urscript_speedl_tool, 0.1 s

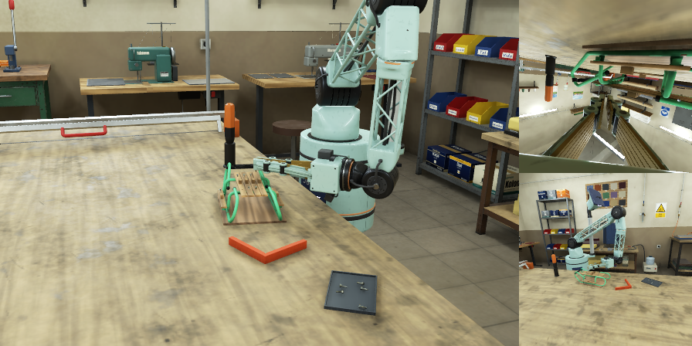R 13 433 1471, -92 1 40, -40 1 -92, 6. Base. Camera 547, 0 30 95, 100 -1 0

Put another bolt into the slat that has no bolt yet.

speedl(in_tool([0.026, -0.003, -0.004, 0.00, 0.00, 0.00]), a=5)
rq_move(255)
set_base([0.000, 0.000, 0.00])
